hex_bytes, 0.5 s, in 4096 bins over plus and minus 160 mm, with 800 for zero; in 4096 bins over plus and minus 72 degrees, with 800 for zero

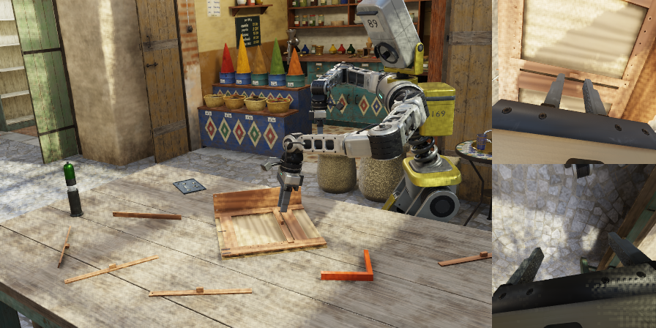R 280 521 1936, 0 100 -1, -13 -1 -99, 110. L 81 595 1403, -22 98 -1, -13 -1 99, 32. Base. Camera 677, -2 30 95, 100 6 0

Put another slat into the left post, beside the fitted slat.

8008008008008008000008D058B827842868724B5E800800800
